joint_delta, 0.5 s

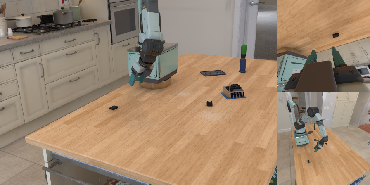R joints 61 45 3 108 -29 57 -19, 118 -389 152, -54 17 -83, -29 -96 0, 52. Camera 955 -1665 642, -51 79 -34, 85 53 -4

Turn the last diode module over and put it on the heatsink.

R523599422475387446461500
